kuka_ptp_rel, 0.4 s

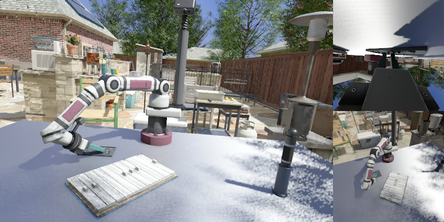R joints 40 81 52 -60 136 -58, 221 -231 19, -76 43 -50, -49 -87 0, 11. Camera 1064 57 396, -98 -1 -21, -3 100 7

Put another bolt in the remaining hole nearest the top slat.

PTP_REL {A1 -0.02, A2 0.24, A3 0.03, A4 0.59, A5 -0.74, A6 0.56}
